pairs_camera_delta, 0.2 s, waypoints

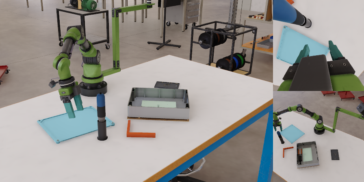R -264 89 1484, 22 93 31, -30 36 -88, 69. Camera 803, 0 -92 -39

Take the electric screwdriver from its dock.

position x=+33 y=-42 z=-5 rotation rx=-1.9 ry=+2.7 rz=-5.1 grip=+2
